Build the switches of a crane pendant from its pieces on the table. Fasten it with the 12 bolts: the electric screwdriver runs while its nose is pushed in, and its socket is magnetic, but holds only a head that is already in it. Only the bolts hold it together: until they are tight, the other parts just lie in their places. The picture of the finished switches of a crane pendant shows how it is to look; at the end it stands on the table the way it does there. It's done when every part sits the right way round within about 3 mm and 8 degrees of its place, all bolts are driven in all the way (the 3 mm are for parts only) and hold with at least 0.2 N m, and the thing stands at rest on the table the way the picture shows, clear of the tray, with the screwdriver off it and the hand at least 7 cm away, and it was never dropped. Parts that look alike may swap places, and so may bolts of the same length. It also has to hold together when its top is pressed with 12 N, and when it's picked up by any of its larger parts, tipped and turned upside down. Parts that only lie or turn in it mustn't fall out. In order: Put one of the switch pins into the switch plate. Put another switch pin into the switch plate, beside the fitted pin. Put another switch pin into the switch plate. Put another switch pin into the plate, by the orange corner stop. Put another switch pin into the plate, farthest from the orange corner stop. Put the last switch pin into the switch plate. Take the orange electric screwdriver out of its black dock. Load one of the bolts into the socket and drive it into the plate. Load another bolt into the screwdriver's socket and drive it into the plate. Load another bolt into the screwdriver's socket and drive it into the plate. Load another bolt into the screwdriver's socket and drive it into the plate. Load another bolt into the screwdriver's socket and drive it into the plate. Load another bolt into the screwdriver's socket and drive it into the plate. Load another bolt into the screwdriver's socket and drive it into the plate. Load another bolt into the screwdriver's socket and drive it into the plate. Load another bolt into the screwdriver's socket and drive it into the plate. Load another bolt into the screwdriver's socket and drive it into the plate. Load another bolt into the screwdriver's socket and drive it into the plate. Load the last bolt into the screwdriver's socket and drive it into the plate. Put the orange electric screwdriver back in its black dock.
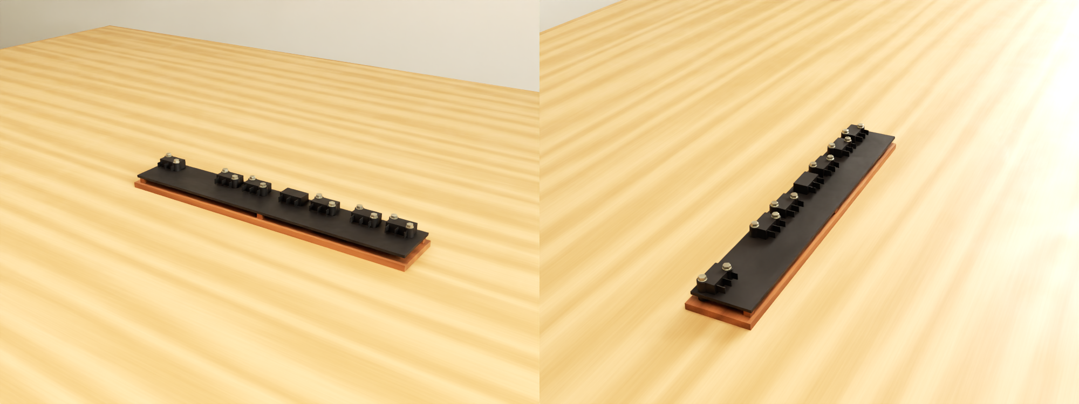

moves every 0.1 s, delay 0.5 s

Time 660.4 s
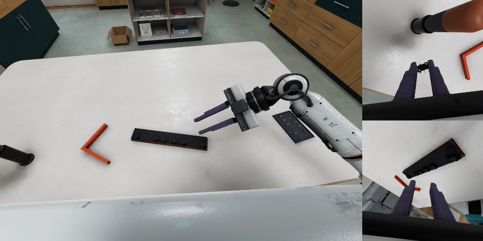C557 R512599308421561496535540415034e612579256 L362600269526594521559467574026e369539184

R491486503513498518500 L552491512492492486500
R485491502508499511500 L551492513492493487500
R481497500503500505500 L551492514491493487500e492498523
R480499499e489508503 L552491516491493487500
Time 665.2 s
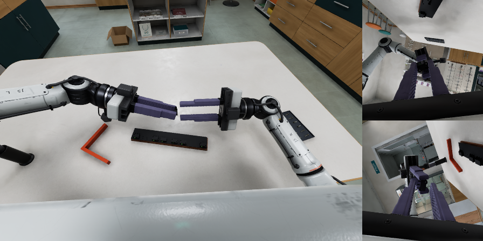C557 R496583312400500495502586449034e593598247 L493584311596529494496534594026e375540267

hold
hold
R501500499500500500467
hold
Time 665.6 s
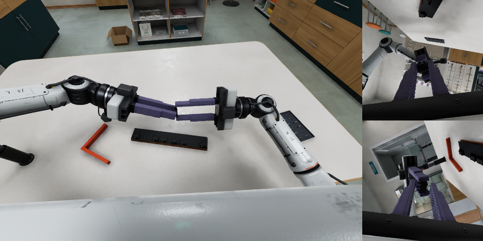C557 R493583312400502495504585448034e592598249 L493583311596529494496533594026e375540267

R500500500
hold
hold
hold
hold
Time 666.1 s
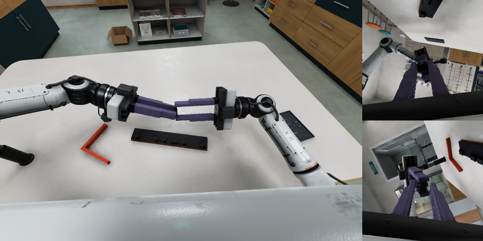C557 R493583311400502495504585448034e592598249 L493583311596529494496534594026e375540267

hold
hold
hold
hold
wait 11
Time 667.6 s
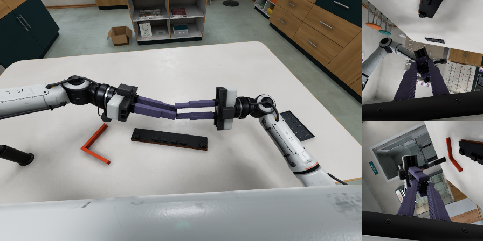C557 R493583311400501495504585448023e592598249 L493584311596529494496533594026e375540267

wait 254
B500500502
R497501500500499500500 L498500500499499500500 B500500511
R491501499500497500500 L492500500499498500500 B500500523
R486500499500496500500 L487499499500496499500 B500500528
R490500499 L491499499 B500500520
R501500500500501500500 L502500500500501500500
R511501501500503500500 L512500501500503500500
R512501501500503500500 L513500501500503500500
R506500500 L507499501500502500500
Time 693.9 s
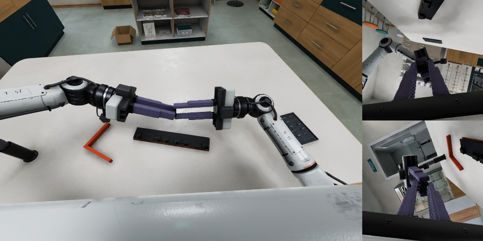C557 R492583311400501493504585448023e590598251 L492584311595529495495534594026e373540265

R502500500500501499500
L501500500
hold
hold
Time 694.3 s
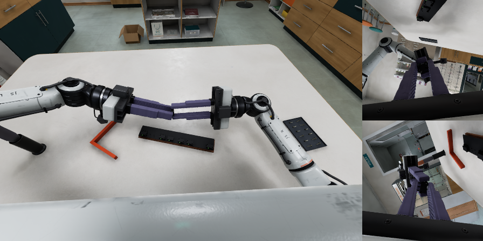C556 R494583315400501492505585448023e594598254 L495584314596529496493534594026e378541268

hold
hold
R500500500 L500500500
hold
